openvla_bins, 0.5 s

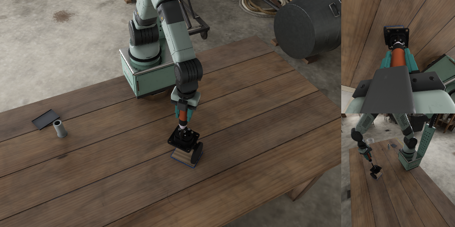R 50 7 1046, -3 63 77, -94 -28 20, 34. Camera 1113, 2 -64 -77

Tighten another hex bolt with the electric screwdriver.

150 108 121 128 128 128 0
